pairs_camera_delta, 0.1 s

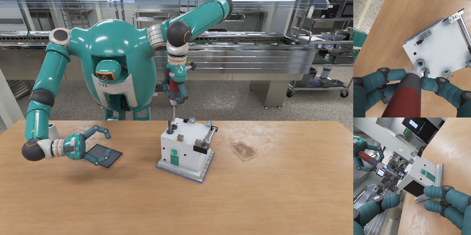R -230 93 687, 97 -5 22, 7 99 -9, 34, tips 0 -26 130, 12 25 131, -12 25 131. L -8 -67 729, -6 76 64, 54 56 -62, 21, tips 0 19 129, 12 -16 130, -12 -21 129. Base. Camera 607, 0 -84 -54

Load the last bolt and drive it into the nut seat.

R: position x=+0 y=+0 z=+0 grip=-1 thumb thumb_x=+0 thumb_y=+0 thumb_z=+0 index index_x=+0 index_y=+0 index_z=+0 middle middle_x=+0 middle_y=+0 middle_z=+0 | L: position x=-1 y=+1 z=+0 rotation rx=-0.4 ry=-0.2 rz=+0.2 grip=-15 thumb thumb_x=+0 thumb_y=-12 thumb_z=-7 index index_x=+0 index_y=+9 index_z=-4 middle middle_x=+0 middle_y=+11 middle_z=-7 | base forward=+0 left=+0 turn_left=+0.0
